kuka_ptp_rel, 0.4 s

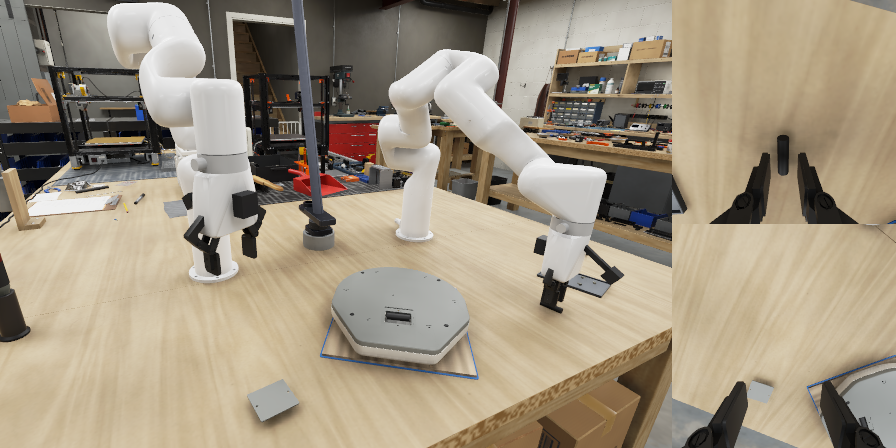R joints 19 -26 -18 147 -9 58 158, 391 -330 191, 0 0 -100, -50 87 0, 72. L joints 56 40 -60 119 48 49 -21, 555 336 44, 0 0 -100, 21 -98 0, 28. Camera 978 -419 456, -84 41 -34, 43 90 2

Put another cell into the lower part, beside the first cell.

L: PTP_REL {A1 -1.60, A2 1.25, A3 2.15, A4 -0.21, A5 1.51, A6 -1.29, A7 -0.87}
